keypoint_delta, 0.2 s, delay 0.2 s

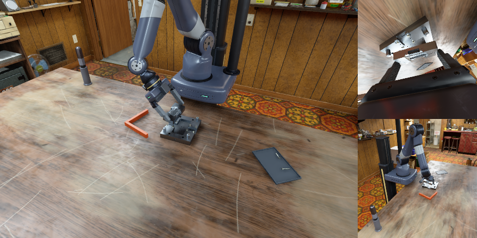R -12 471 691, 61 76 -22, 49 -14 86, 100. Base. Camera 1318, 1 60 80, 100 -2 0

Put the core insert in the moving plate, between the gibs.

R521523480531473495494503493
